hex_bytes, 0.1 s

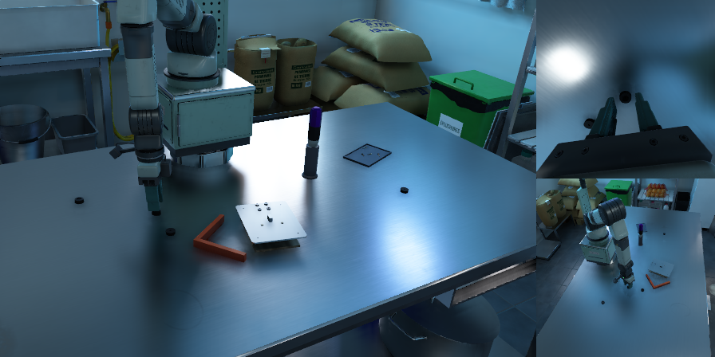R -246 715 1213, 6 100 0, 0 0 100, 34. Camera 749, 3 46 89, 100 -6 0

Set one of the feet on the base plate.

80480781780181C800A27
